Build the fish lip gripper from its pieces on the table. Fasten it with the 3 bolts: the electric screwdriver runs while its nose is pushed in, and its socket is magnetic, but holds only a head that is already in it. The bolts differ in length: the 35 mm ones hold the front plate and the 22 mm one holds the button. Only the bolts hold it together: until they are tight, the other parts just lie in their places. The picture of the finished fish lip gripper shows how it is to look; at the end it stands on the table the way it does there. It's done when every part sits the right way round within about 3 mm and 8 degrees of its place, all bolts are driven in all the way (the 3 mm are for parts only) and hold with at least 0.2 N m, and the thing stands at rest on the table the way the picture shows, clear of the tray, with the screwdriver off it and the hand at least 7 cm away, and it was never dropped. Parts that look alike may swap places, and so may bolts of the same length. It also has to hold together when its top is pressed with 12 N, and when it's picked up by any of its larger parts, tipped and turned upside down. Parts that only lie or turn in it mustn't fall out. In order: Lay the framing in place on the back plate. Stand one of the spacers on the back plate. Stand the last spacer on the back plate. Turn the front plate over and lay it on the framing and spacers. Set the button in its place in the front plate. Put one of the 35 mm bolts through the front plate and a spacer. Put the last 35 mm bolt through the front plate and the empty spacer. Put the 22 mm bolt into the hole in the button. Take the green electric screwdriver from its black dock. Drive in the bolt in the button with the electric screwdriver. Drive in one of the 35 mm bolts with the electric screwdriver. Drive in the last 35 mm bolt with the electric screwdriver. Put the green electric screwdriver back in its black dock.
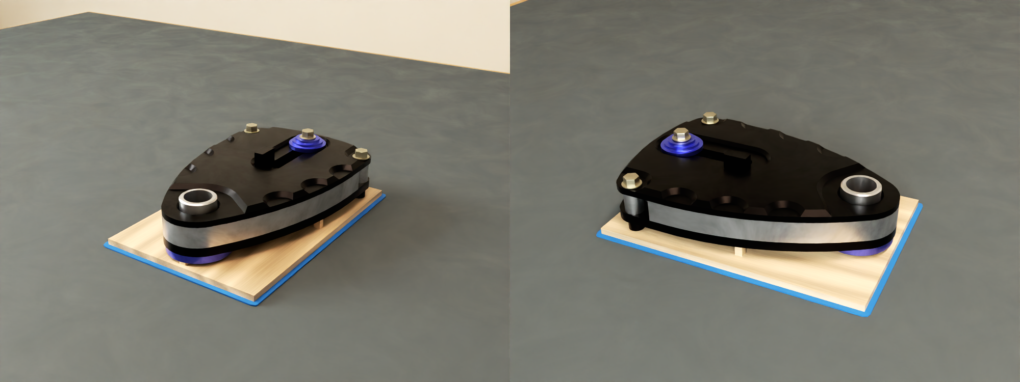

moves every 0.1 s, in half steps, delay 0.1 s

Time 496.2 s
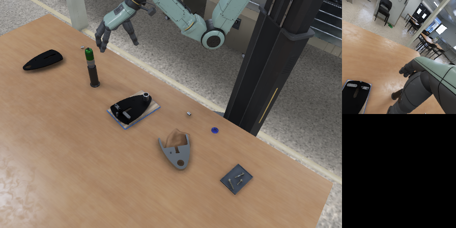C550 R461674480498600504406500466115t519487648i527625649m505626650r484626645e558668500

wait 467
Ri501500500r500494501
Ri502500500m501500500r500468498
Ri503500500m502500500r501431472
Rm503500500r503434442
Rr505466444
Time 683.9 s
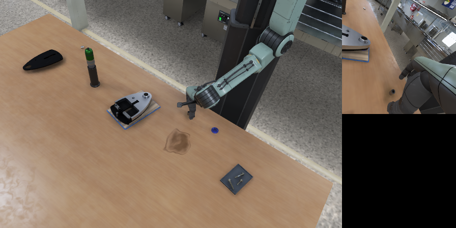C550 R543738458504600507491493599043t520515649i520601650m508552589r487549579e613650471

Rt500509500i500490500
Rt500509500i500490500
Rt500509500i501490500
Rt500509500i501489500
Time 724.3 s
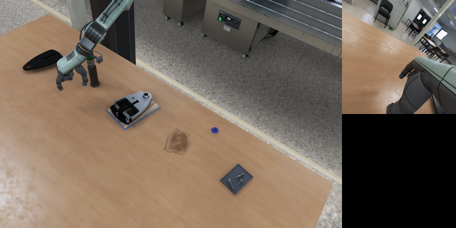C550 R404723471493600499406493468049t520511648i520605650m508553590r487549580e468649566

R432494559496534501500t501510484i500490489
R437496562497536503500i501491485
R443500562497536503500t502506491i503492486
R447502563496536501500t501507495i502492492
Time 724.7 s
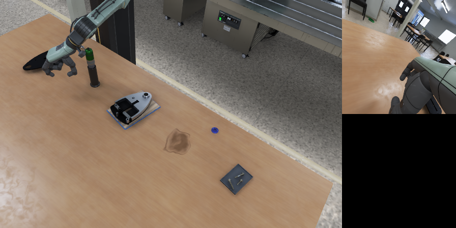C550 R390722485492600498400492494031t521522632i521591634m508553590r487549580e466649569

R453502566494536503500t501508497i502491497
R460504568497536503500t500509499
R468506568496536501500t500506500i500495500
R477510568496534501500t500501500i500495500
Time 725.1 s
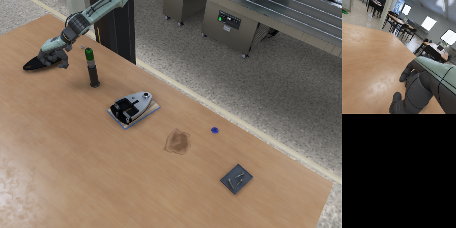C550 R381723500491599496403492522016t522532629i523582631m508553590r487549580e466649572

R481512566497534503500t500499500
R485512568497534503500t500501500
R491516573496534501500
R498520578496536501500t500502499i500497499m500500499r500500499
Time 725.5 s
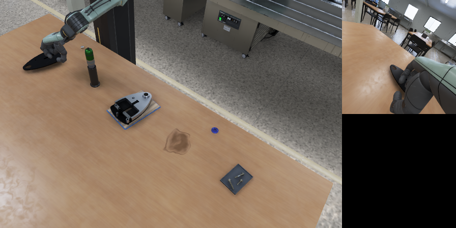C550 R378726516488599495412492547013t522533629i523578631m508553590r487549580e468650575

R505520579496536501500t501504498i501495498m500500496r500500496
R511520582496534501500t500501500i500501500m500500501r500499500
R515522584496534501500m500500502
R520524584497536500500
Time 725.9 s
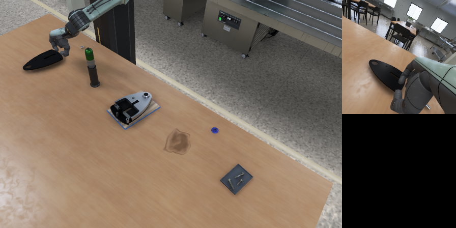C550 R380730534486599494428494569011t522535628i523577630m508552589r487548579e472650581

R525528585497536500500
R533530585496534501500
R539530582496532501500
R543530578497530500500
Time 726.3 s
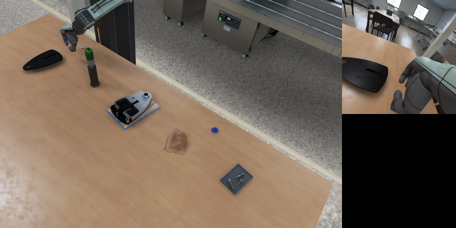C550 R388737553484599494448497585012t522534629i523578630m508553590r487548579e478650587

R545532574497528500500
R539532563497524500500
R528530546499518501500
R517526528500510500500
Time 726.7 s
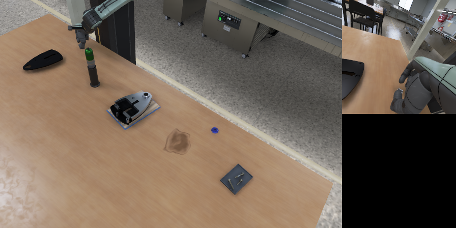C550 R396744567482598495464499593012t522534629i523578630m508553590r487548579e484650591

R508518511
R503510503500502500500
R500504500
hold
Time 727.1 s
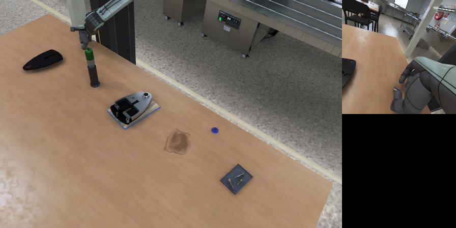C550 R397747568482598495466499594012t522534629i523578630m508553590r487548579e483650591

hold
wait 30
R500502500
R500504500
R501508499
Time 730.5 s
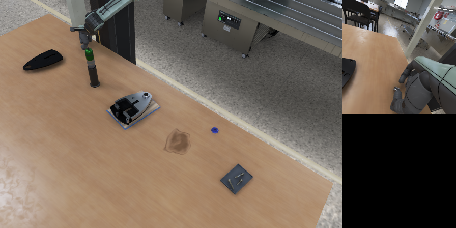C550 R397747568482598495466499594012t522534629i523578630m508553590r487548579e483650591

R500512497500502500500
R500512497
R500510500499502499500
R500508500
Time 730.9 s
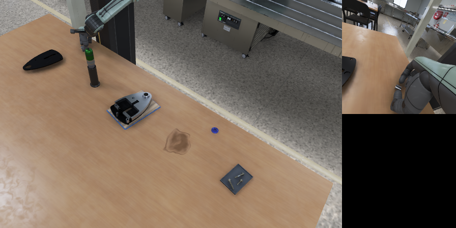C550 R397749568483598495468499595012t522534629i523578630m508553590r487548579e482650590

hold
hold
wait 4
R500502500
Rt500503500i500497500
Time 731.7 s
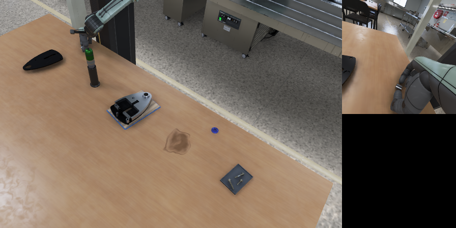C550 R397750568483598495468500595012t522534629i523578630m508553590r487548579e481650590

Rt500501500i500499500
R500500500t500502499i500498499m500500498r500501499
Rt500503499i500497499m500499496r500500496
hold
Ri500498499m500500496r500500496
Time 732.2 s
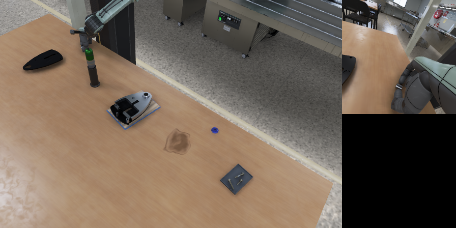C550 R397750568483598495468499595006t522538628i524575630m508552587r487548577e481650590

Rt500502500i500498500m500500496r500500497
Rm500500496r500500497
R500502500t500502500m500500496r500501497
Rt500502499i500498499m500500497
